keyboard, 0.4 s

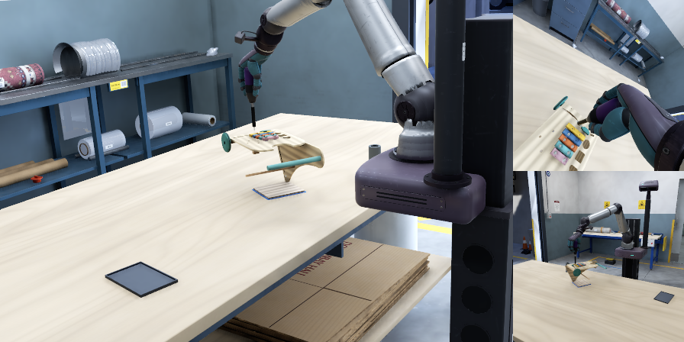R -37 320 1922, -1 100 0, -58 -1 82, 26, tips 15 25 124, 21 66 126, 4 66 125, -13 59 122, -28 61 109. Base. Camera 622, -2 28 96, 100 6 0

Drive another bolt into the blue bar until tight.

> d28 r3 s12 x15
